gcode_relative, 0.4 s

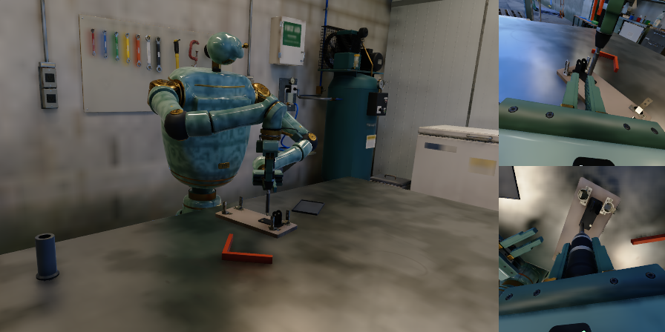R 535 -114 167, 0 0 -100, 71 -71 0, 33. L 470 -32 96, 81 -57 -16, -58 -82 0, 12. Base. Camera 1353 -945 447, -72 66 -21, 67 75 4

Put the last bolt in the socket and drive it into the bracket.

T1 G91 G1 X0.4 Y-0.3 Z-8.0 A0.0 B0.0 C0.0 S0.0
